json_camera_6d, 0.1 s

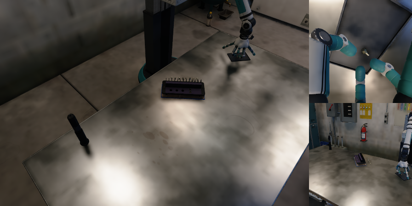R 626 -362 1541, 1 65 76, -40 70 -59, 32, tips 0 -24 132, 113 -37 129, 15 19 132, -14 19 133, -113 -37 129. Base. Camera 973, -1 -65 -76
{"arm": {"position": [0.626, -0.362, 1.541], "rotation": [0.918, 0.297, -0.263, -0.397, 0.704, -0.590], "gripper": 0.032, "thumb": [0.000, -0.024, 0.132], "index": [0.113, -0.037, 0.129], "middle": [0.015, 0.019, 0.132], "ring": [-0.014, 0.019, 0.133], "little": [-0.113, -0.037, 0.129]}, "base": [0.000, 0.000, 0.000]}

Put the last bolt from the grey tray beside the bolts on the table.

{"arm": {"position": [0.630, -0.357, 1.545], "rotation": [0.925, 0.285, -0.252, -0.381, 0.708, -0.595], "gripper": 0.027, "thumb": [0.000, -0.021, 0.130], "index": [0.108, -0.035, 0.134], "middle": [0.013, 0.016, 0.130], "ring": [-0.012, 0.016, 0.131], "little": [-0.108, -0.035, 0.133]}, "base": [0.000, 0.000, 0.000]}
